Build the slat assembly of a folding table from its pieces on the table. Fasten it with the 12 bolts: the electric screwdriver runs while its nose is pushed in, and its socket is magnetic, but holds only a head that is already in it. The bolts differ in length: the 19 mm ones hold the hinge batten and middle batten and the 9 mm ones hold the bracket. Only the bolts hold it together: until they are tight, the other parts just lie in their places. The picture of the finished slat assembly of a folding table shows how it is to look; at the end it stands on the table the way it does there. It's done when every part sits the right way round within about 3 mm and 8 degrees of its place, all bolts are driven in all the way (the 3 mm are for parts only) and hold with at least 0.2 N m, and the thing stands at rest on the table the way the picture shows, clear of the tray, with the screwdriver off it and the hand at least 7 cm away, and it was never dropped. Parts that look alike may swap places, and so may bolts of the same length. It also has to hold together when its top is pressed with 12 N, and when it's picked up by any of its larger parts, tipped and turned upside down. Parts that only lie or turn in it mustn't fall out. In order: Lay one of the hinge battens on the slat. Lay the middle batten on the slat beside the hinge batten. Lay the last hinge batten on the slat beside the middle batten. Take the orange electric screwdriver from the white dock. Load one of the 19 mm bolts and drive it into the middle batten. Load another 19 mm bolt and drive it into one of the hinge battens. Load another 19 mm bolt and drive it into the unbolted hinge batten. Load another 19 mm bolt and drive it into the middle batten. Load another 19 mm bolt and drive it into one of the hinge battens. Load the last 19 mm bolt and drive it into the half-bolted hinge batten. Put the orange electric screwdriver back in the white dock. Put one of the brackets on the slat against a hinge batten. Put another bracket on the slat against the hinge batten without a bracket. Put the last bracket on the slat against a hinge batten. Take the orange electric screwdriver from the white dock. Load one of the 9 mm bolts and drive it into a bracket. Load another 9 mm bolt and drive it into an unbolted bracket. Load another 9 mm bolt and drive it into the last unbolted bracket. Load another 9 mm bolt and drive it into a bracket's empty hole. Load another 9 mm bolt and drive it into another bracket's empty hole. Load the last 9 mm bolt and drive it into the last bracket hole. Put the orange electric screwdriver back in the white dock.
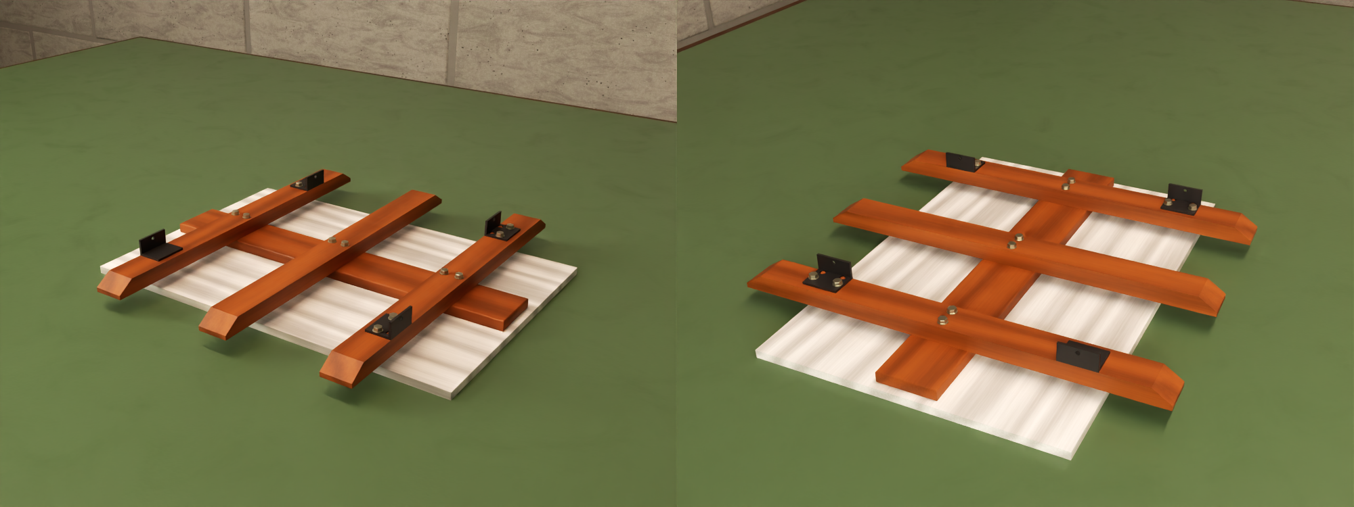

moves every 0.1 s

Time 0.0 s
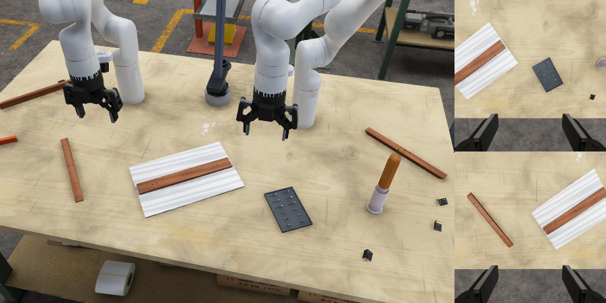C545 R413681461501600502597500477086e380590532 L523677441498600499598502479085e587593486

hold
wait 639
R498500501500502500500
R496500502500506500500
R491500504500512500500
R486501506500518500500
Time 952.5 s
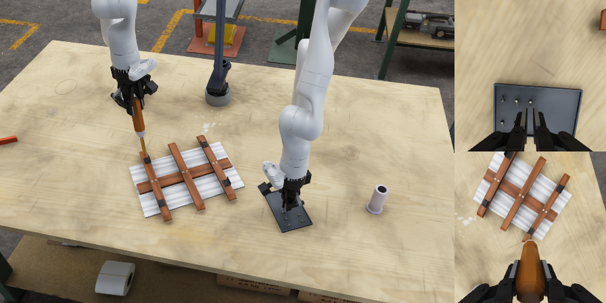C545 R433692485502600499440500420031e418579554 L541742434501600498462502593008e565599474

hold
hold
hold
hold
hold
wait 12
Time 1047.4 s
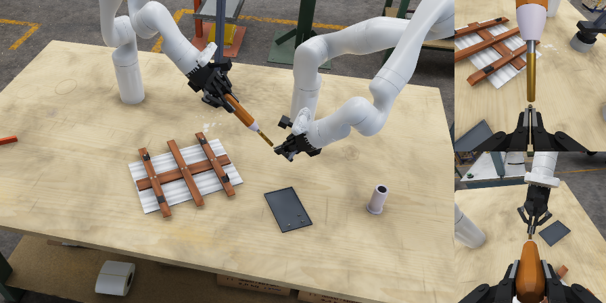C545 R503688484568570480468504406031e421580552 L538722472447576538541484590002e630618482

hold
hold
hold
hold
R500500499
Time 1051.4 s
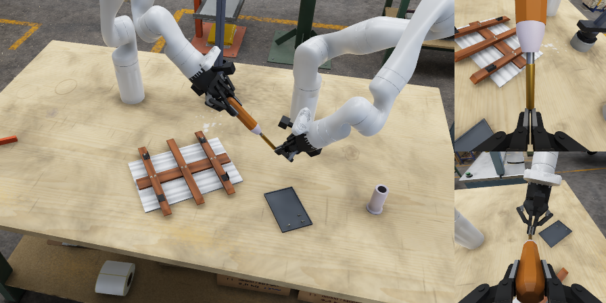C545 R505691483568570480468505406031e423581549 L539722472447576537541484590002e629618482

hold
hold
hold
hold
hold
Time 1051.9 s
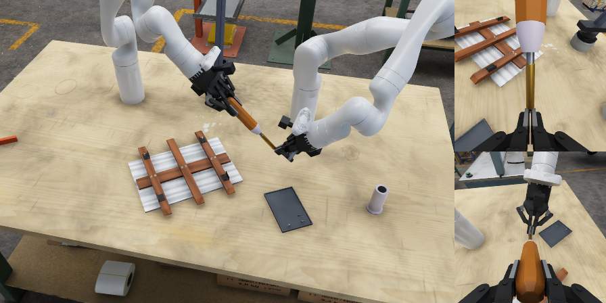C545 R505691483568570480468505406031e423581549 L539722472447576537541484590002e629618482

hold
hold
hold
hold
hold
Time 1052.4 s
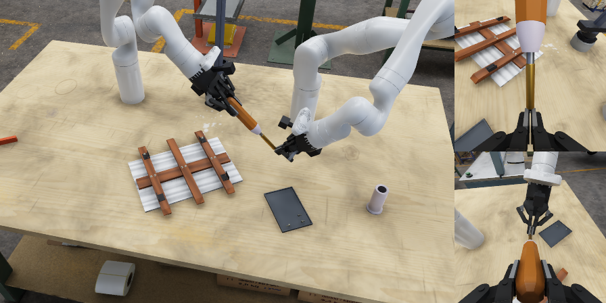C545 R505691483568570480468505406031e423581549 L539722472447576537541484590002e629618482

hold
hold
hold
hold
hold
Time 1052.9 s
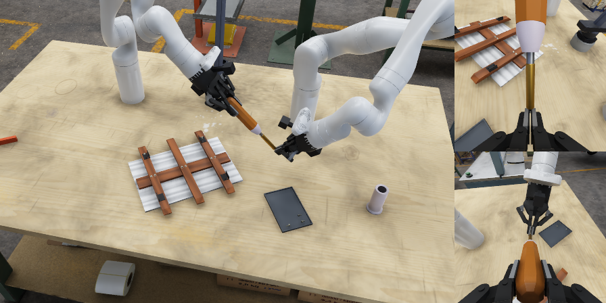C545 R505691483568570480468505406031e423581549 L539722472447576537541484590002e629618482

hold
hold
hold
hold
hold
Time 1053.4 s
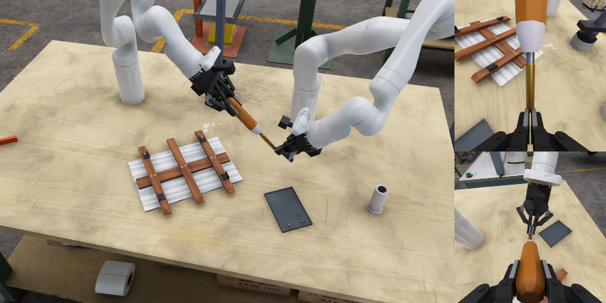C545 R505691483568570480468505406031e423581549 L539722472447576537541484590002e629618482

hold
hold
hold
hold
hold
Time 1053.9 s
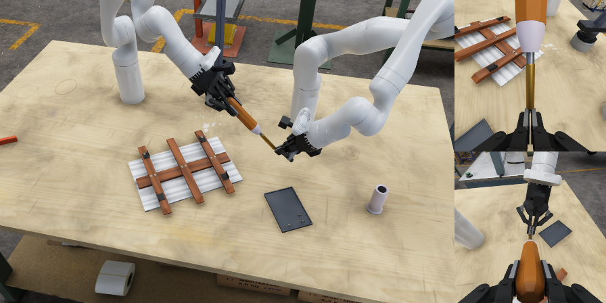C545 R505691483568570480468505406031e423581549 L539722472447576537541484590002e629618482

hold
hold
hold
hold
hold
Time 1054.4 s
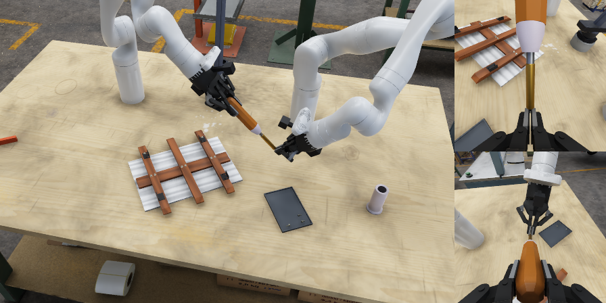C545 R505691483568570480468505406031e423581549 L539722472447576537541484590002e629618482

hold
hold
hold
hold
hold
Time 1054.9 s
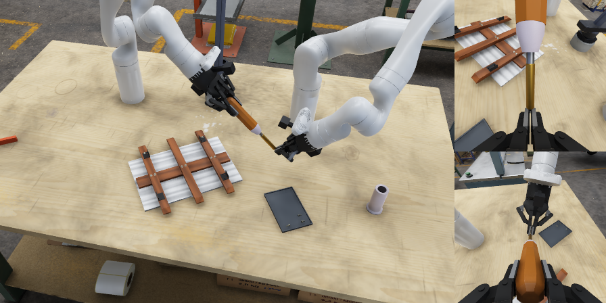C545 R505691483568570480468505406031e423581549 L539722472447576537541484590002e629618482

hold
hold
hold
hold
hold
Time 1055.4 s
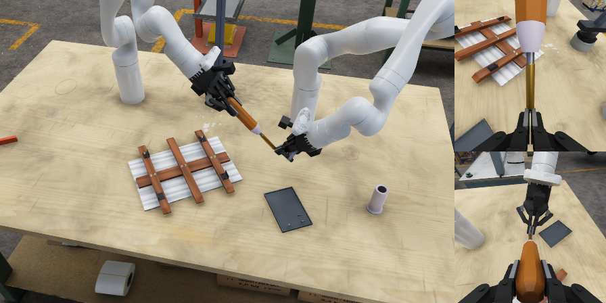C545 R505691483568570480468505406031e423581549 L539722472447576537541484590002e629618482

hold
hold
hold
hold
R500499500 L499500501500500500503
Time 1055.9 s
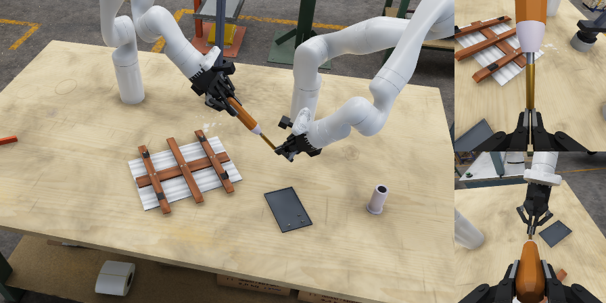C545 R505691483568570480468505406031e423581549 L539722472447576537541484590002e629618482

hold
R499498500
hold
R499498500
L502498499
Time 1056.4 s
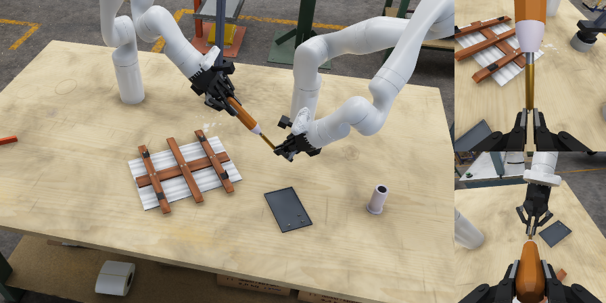C545 R505690483568570480468504406031e423581549 L538722472447576537541484590008e629617482

R499498500 L504496497
R498497500 L507492492500499499500
R497496500 L510490487500497497500
R494493500500500501500 L514490480499494492500
R493490499501500503500 L515494476499491488500
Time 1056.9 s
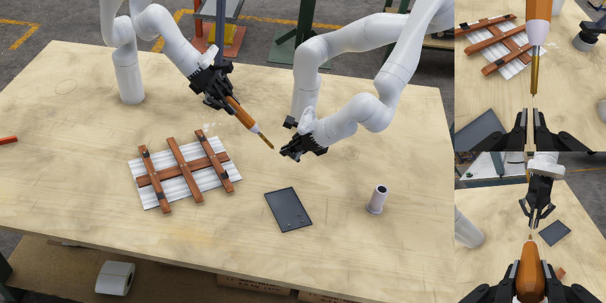C545 R503689483568571480467504406031e422580551 L543718467450579534535482592008e627613486

R494489495502500505500 L512499475499490487500
R495492492502500507500e509501504 L510504477499490487500
R494493490502500509500 L508505479498490487500
R496494488503500511500e519504499 L508507479497489488500
R497496485503500513500 L507508479497489488500
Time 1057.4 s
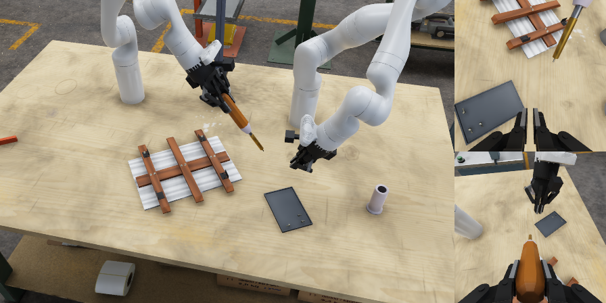C545 R500685479556581484467504406031e427581553 L548720454464590524512479597008e615604486

R497497484504500514500e530509490 L507509478497489488500
R497498481504500515500 L507511477496488487500
R498499479504500518500e533517476 L509515476495486486500
R498501478505500519500e532521469 L507517476494485486500e458488493
R498503479505500519500e532525466 L507518477493485486500e449487494
